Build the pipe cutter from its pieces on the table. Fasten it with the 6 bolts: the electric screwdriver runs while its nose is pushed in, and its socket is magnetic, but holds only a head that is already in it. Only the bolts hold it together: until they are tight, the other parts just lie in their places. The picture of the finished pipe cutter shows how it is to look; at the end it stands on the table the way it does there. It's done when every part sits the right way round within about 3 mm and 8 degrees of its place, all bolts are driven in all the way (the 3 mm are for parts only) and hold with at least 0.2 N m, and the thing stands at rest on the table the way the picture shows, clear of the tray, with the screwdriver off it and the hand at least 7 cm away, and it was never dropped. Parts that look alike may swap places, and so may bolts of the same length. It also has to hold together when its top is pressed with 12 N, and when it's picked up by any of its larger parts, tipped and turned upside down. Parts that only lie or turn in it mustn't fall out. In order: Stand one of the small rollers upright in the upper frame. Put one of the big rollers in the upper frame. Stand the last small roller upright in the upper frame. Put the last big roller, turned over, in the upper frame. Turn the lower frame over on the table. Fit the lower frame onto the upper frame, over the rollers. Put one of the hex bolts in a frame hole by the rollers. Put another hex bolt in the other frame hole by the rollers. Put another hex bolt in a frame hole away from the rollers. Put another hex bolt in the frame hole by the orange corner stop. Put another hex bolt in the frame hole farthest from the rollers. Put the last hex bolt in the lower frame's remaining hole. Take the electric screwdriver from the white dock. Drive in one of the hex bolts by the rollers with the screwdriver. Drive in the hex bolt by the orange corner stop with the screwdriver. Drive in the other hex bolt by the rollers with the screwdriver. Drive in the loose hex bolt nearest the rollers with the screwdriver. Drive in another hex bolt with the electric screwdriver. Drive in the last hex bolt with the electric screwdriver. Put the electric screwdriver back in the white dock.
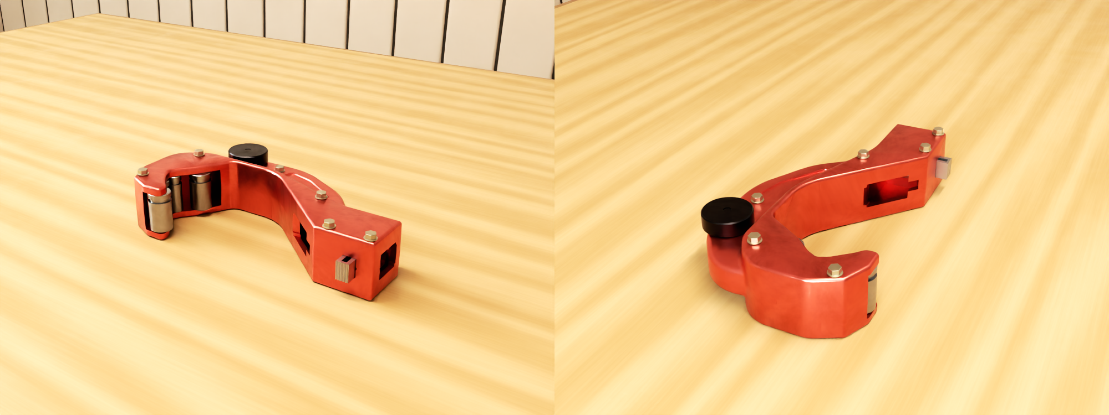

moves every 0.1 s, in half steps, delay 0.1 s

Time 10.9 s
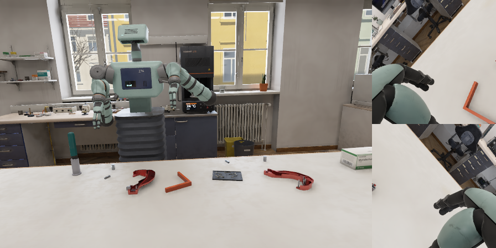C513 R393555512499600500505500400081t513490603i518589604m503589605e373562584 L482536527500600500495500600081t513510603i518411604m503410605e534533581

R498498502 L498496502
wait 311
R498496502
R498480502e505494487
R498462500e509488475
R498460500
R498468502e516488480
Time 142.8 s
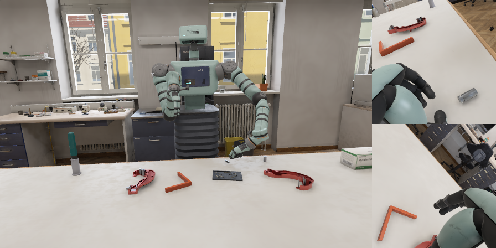C513 R486547531499600500505500400081t513490603i518589604m503589605e472560598 L565617542483589542592500538012t514478590i514444592m505464562e612539588

hold
L498498502
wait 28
L496498504
L485502514
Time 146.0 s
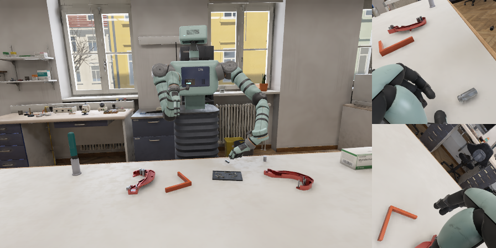C513 R487547532499600500505500400081t513490603i518589604m503589605e472560598 L565617542483589542592500539012t514478590i514444592m505464562e612539589

L475506527
L466514540
L465520544
L476524533
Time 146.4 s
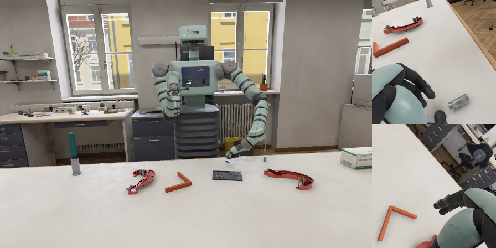C513 R487547531499600500505500400081t513490603i518589604m503589605e472560598 L561619547483589542592500538012t514478590i514444592m505464562e614541591

L486526518
L493520505
L496512500
hold
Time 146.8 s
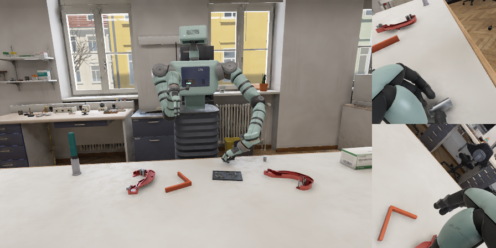C513 R487547532499600500505500400081t513490603i518589604m503589605e472560598 L557625552483589542592500538012t514478590i514444592m505464562e611544593

hold
L500498502
hold
hold
hold
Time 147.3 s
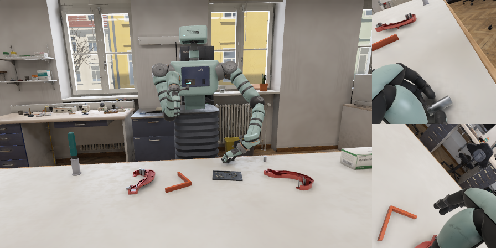C513 R487547531499600500505500400081t513490603i518589604m503589605e472560598 L557626551483589542592500538012t514478590i514444592m505464562e610545593

hold
L498498500
L498500500
L500502502500502500500
L500502502
L498502500
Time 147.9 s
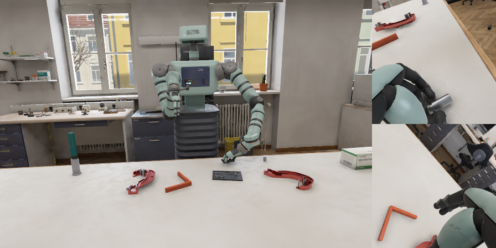C513 R487547532499600500505500400081t513490603i518589604m503589605e472560598 L557627551483589542593500538012t514478590i514444592m505464562e609545593

L500502500
L500500502
hold
Lt500498500i500501500
Li500502499m500500499
Lt500495499i501505499m500500498
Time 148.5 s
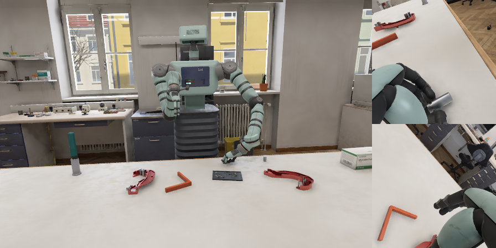C513 R486547532499600500505500400081t513490603i518589604m503589605e471560598 L557627551483589542593500538012t515478590i514444591m505464562e609545593

Lt500494498i501505498m500500497
Lm500500497
Lt500496499i500503499m500500497
Lm500500497
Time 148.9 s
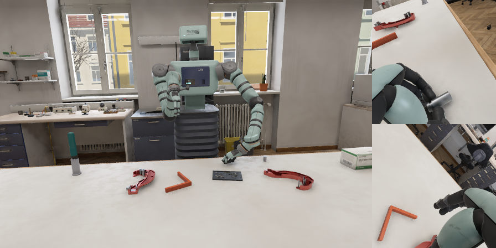C513 R487547532499600500505500400081t513490603i518589604m503589605e471560598 L557628551483589542593500538004t515473589i515449590m505464560e608546593

Lt500498500
Lt500498500i500502500m500500497
Lt500497500i500503500
Lt500497499m500500497
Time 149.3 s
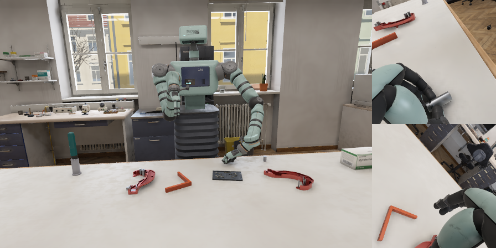C513 R487547532499600500505500400081t513490603i518589604m503589605e472560598 L557628551483589542593500538002t515471589i515450590m505464556e609546593

Lt500496499i500504499
Li501504499m500499498
hold
Lt500496499
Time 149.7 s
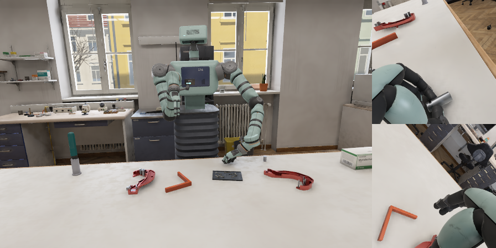C513 R487547532499600500505500400081t513490603i518589604m503589605e472560598 L557627551483589542593500538001t515470589i515450590m505463554e609546593

hold
Li500504498m500499500
L498496502
L498488502t500497499i500503499e507490495
L498482500
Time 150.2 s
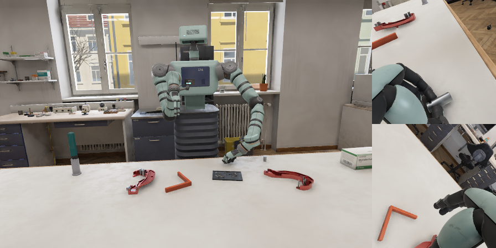C513 R487547532499600500505500400081t513490603i518589604m503589605e472560598 L557627551483589542593500538002t515470590i515451591m505462553e609545593

L498484502
L498486502t500498499m500501501
hold
hold
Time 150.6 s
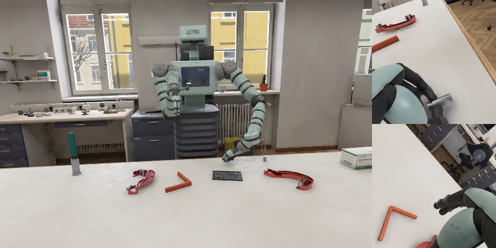C513 R487547532499600500505500400081t513490603i518589604m503589605e471560598 L557624551483589542593500538002t515470590i515450591m505462553e611543592

Lm500500501
hold
Lm500500501
hold
Lm500500501
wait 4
Lt501498500
hold
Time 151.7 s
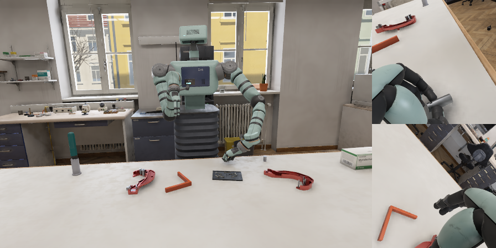C513 R487547532499600500505500400081t513490603i518589604m503589605e471560598 L557624551483589542593500538002t515471590i515450591m505463555e611543592

hold
L498496502496500498500t500497499
L498494502487500495500
L498492504479500490500
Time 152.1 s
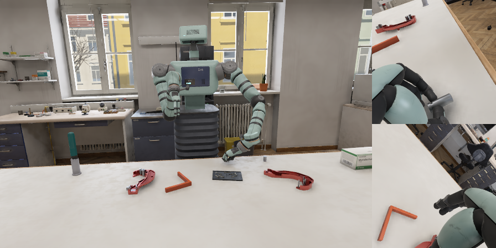C513 R487547531499600500505500400081t513490603i518589604m503589605e471560598 L557624551483590541593500538002t515471590i515451591m505463555e612543593

L498492504473498489500
L498490504468498488500
L498490504466500488500
L498490502466500488500
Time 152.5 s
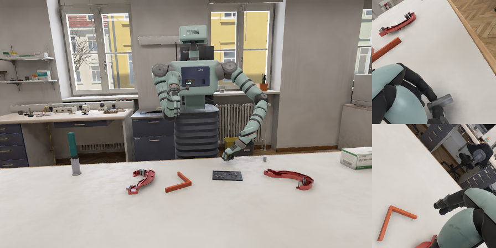C513 R487547532499600500505500400081t513490603i518589604m503589605e471560598 L557624551491597522592500538002t515471590i515451591m505463555e619540596

L496490504466498488500
L494490505466500488500
L496492504466500488500
L499492506466500488500
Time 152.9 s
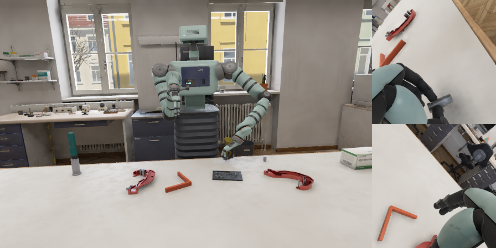C513 R487547531499600500505500400081t513490603i518589604m503589605e471560598 L557622551500600497592501539002t515471590i515451591m505463555e624538599

L499492506466500488500
L500494504464498486500
L500498504464498486500
L498500504464498486500
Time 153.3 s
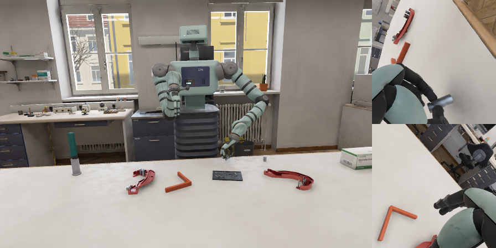C513 R487547532499600500505500400081t513490603i518589604m503589605e471560598 L557621551509596473592503539002t515471590i515451591m505463555e624546613

L498500504464498486500
L500500504466498484500
L500500504466498484500
L498502504464498486500
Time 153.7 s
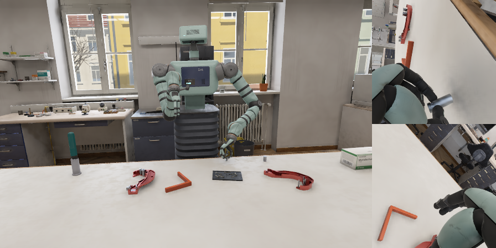C513 R487547532499600500505500400081t513490603i518589604m503589605e471560598 L557621550518585450592504539002t515471590i515451591m505463555e617555629

L498502504464498486500
L499502506466498484500
L499502506466498486500
L498502504472498487500
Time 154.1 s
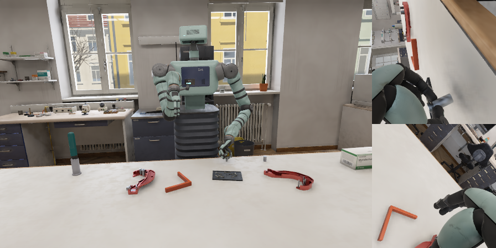C513 R487547532499600500505500400081t513490603i518589604m503589605e471560598 L557620550526567430592505539002t515471590i515451591m505463555e606562644

L498502504481500490500
L500500504487500493500
hold
Lt501497498
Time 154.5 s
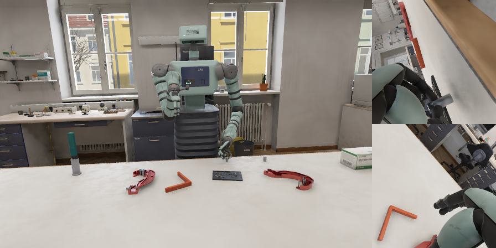C513 R486547532499600500505500400081t513490603i518589604m503589605e471560598 L557621551530554421592505538002t515471590i515451591m505463555e594565653

hold
hold
Lt500497499
hold
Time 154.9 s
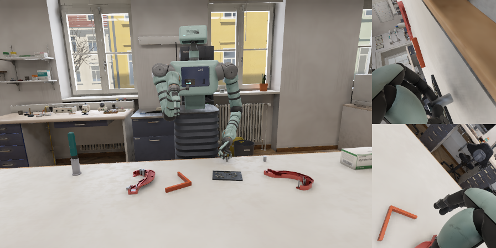C513 R486547532499600500505500400081t513490603i518589604m503589605e471560598 L558621551530553421592505538001t515470590i515451591m505463555e593565653

hold
hold
hold
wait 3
L498500500500500498500
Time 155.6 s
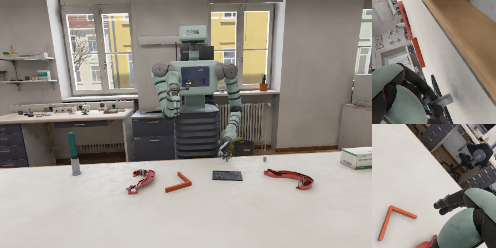C513 R486547532499600500505500400081t513490603i518589604m503589605e471560598 L558621551530553421592505538001t515470590i515451591m505463555e593565653

L498504500502500496500
L498504500501498494500
L498502500
L500500500502500498500
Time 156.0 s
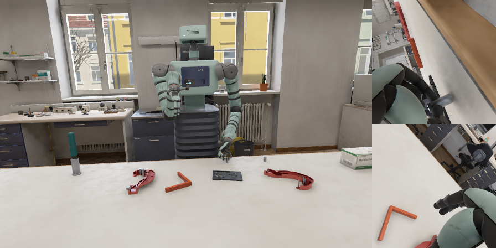C513 R486547532499600500505500400081t513490603i518589604m503589605e471560598 L557622550532553421592502539001t515470590i515451591m505463555e592566653

L500500500i500502499
Lt500499500i500501500
Lt500501500i500499500
hold
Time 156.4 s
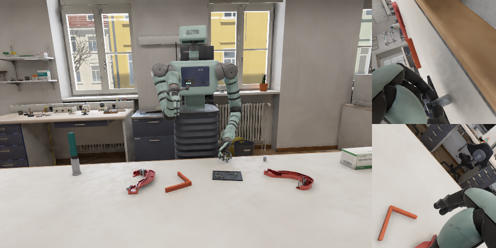C513 R486547532499600500505500400081t513490603i518589604m503589605e471560598 L557622550533553422592501539001t514470590i515451591m505463555e592566652

Lt501502500i500498500
Lt501503500i500498500
Lt500503500
Li500498500m500500502
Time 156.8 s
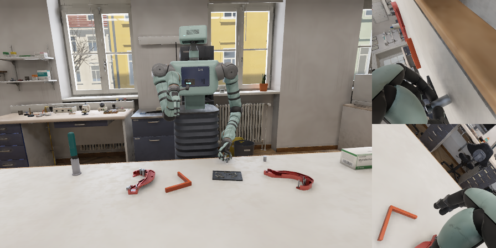C513 R486547532499600500505500400081t513490603i518589604m503589605e471560598 L557622550533553422592501539004t515472590i515449591m505463555e592566652

Lm500501504
Lt499506500i499494500m500500505
Lm500500504
Lm500500503
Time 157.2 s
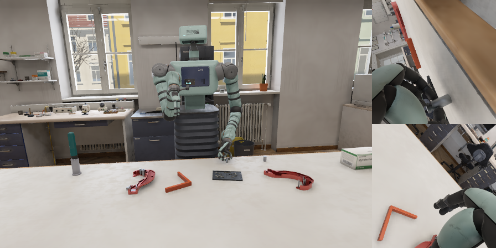C513 R486547532499600500505500400081t513490603i518589604m503589605e471560598 L557622550533553422592501539008t515475590i515446591m505463559e592566652

hold
hold
Lm500500501
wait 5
L498494504t500502500i500498500
L495486511
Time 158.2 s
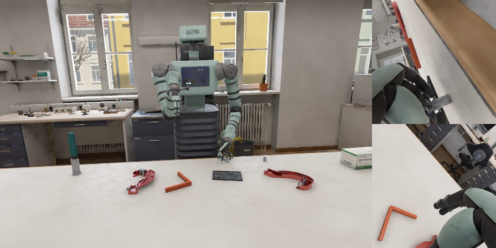C513 R486547532499600500505500400081t513490603i518589604m503589605e471560598 L557622550533553422592501539015t514480590i514442591m505463562e592566652

L492474515
L492454517
L494446517
L495452513
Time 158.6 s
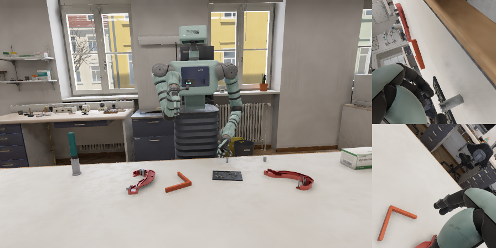C513 R486547532499600500505500400081t513490603i518589604m503589605e471560598 L556617553533553422592501539018t514482590i514440591m505463562e595564654

L497464506
hold
hold
hold
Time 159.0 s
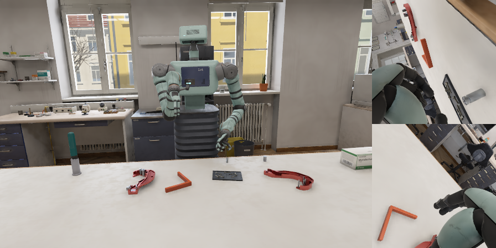C513 R487547532499600500505500400081t513490603i518589604m503589605e471560598 L555610555533553422592501539018t514482590i514440591m505463562e599563656

L498496502
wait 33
Lt500501501i500499501
Lt500503505i499495506m500500505
Lt500511512i500485513m499495522
Lt500521513i502477512m498474538
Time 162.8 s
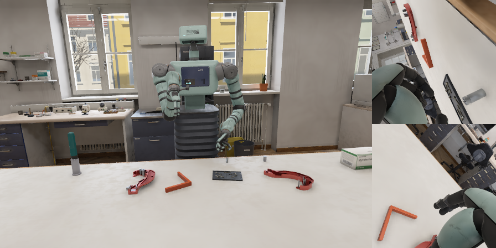C513 R486547532499600500505500400081t513490603i518589604m503589605e471560598 L555610555533553422592501539019t514483591i514438593m505463563e599563656

Lt500524508i503480506m499454536
Lt499519502i503490501m501456522
Li502496500m499472506
Li502496499m499484500
